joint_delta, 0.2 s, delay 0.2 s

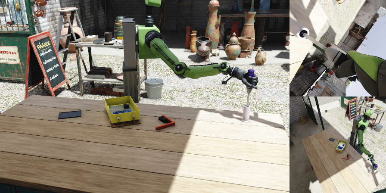R joints 38 50 56 -31 -55, 600 -745 1014, 14 -98 -13, 98 15 -15, 0, tips 36 66 101, 20 36 70, 5 35 70, -9 31 65. Torso joints 638. Base. Camera -98 -2307 1590, 4 93 -37, 100 -5 -3

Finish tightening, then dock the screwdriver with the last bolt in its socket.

R476482442592502500t498504498i502510485m501509489r499512486 B500500500
